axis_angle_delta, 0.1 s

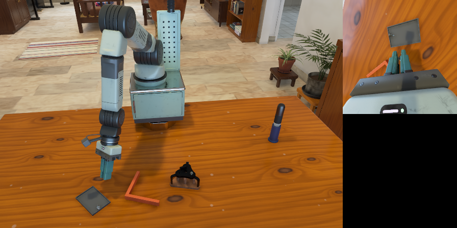R 461 -221 83, 39 -19 -90, -74 -65 -18, 11. Camera 1198 -45 817, -83 8 -55, 10 99 -1

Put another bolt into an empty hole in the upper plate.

position: -1.1 4.8 1.2; rotation: -0.50 -0.86 0.10 12.2; gripper: 0.0
